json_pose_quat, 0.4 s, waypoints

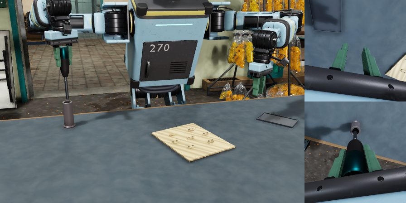R 302 -482 262, -1 0 -100, 50 -86 0, 35. L 461 262 140, -1 -1 -100, 50 -87 0, 30. Base. Camera 1534 -445 513, -92 23 -32, 24 97 0
{"right": {"position": [0.302, -0.482, 0.262], "rotation": [0.001, -0.965, -0.260, 0.004], "gripper": 0.035}, "left": {"position": [0.461, 0.262, 0.140], "rotation": [0.001, 0.966, 0.260, -0.006], "gripper": 0.030}, "base": [0.000, 0.000, 0.000]}

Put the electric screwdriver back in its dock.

{"right": {"position": [0.302, -0.484, 0.258], "rotation": [-0.001, -0.966, -0.260, 0.004], "gripper": 0.025}, "left": {"position": [0.461, 0.262, 0.139], "rotation": [0.001, 0.966, 0.259, -0.006]}}
